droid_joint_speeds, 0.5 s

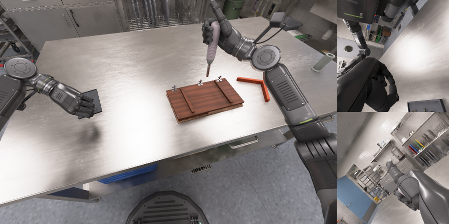R joints 56 41 -30 96 99 -27 45, 621 -128 285, 11 99 -2, 98 -11 19, 0, tips 67 94 79, 22 41 75, 5 38 73, -11 34 69, -28 42 74. L joints 59 51 -40 80 118 -100 -123, 484 261 53, 23 -47 -85, 75 64 -15, 0, tips 18 -39 106, 19 -52 108, 6 -43 71, -10 -40 63, -22 -40 57. Torso joints 180. Base. Camera 157 -5 490, 58 -4 -81, -6 -100 1

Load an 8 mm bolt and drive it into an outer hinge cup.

[-0.16, -0.51, -0.11, 0.20, -1.02, 0.32, 0.90, 1.00, 0.000, 0.000, 0.000, 0.000, 0.000, 0.000, 0.000, 0.000, 0.000, 0.000, 0.000, 0.000, 0.000, 0.000, 0.000, -0.24, 0.00, 0.13, 0.13, 0.11, -0.04, -0.63, 1.00, 0.000, 0.000, 0.000, 0.000, 0.000, 0.000, 0.000, 0.000, 0.000, 0.000, 0.000, 0.000, 0.000, 0.000, 0.000, 0.000, 0.000, 0.000, 0.000]
